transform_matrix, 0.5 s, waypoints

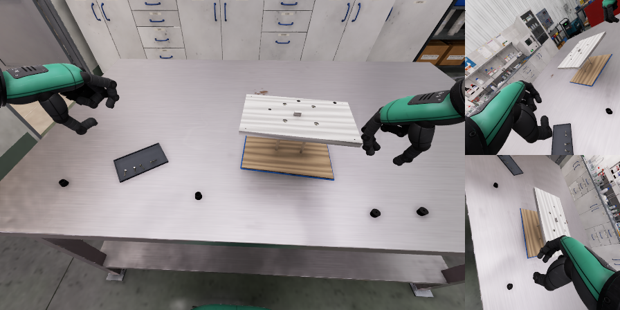R 427 -273 203, -2 -20 -98, 76 63 -15, 29, tips 15 25 124, 24 69 125, 6 68 125, -10 40 66, -22 39 59. L 455 268 252, 28 -20 -94, -77 54 -34, 18, tips 17 -24 106, 17 -70 108, 6 -44 74, -10 -40 66, -21 -39 60. Base. Head 3 39. Camera 159 5 490, 66 4 -75, 5 -100 -1
right matrix: -0.647 0.762 -0.025 0.427 0.749 0.630 -0.204 -0.273 -0.140 -0.150 -0.979 0.203; gripper: 0.029; thumb: 0.015 0.025 0.124; index: 0.024 0.069 0.125; middle: 0.006 0.068 0.125; ring: -0.010 0.040 0.066; little: -0.022 0.039 0.059
left matrix: -0.576 -0.768 0.280 0.455 -0.818 0.541 -0.196 0.268 -0.001 -0.341 -0.940 0.252; gripper: 0.018; thumb: 0.017 -0.024 0.106; index: 0.017 -0.070 0.108; middle: 0.006 -0.044 0.074; ring: -0.010 -0.040 0.066; little: -0.021 -0.039 0.060
base: 0.000 0.000 0.000
head: 0.052 0.681

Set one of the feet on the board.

right matrix: -0.610 0.787 -0.092 0.425 0.790 0.613 0.002 -0.069 0.058 -0.071 -0.996 0.201; little: -0.021 0.039 0.059
left matrix: -0.576 -0.768 0.280 0.455 -0.817 0.541 -0.196 0.268 -0.001 -0.342 -0.940 0.252; thumb: 0.016 -0.024 0.106; index: 0.017 -0.070 0.107; ring: -0.010 -0.040 0.065
head: 0.049 0.681
